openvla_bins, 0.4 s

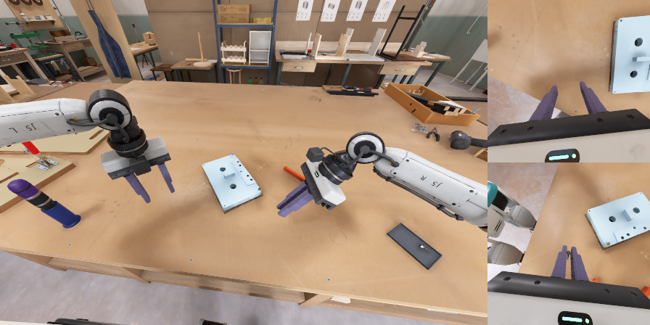R 115 138 477, -53 66 53, 1 -62 78, 11. L -251 89 483, 0 73 69, 85 -36 39, 58. Base. Camera 534, 0 -73 -68

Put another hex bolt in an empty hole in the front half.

56 130 136 131 94 129 13 128 128 128 128 128 128 115 128 128 128
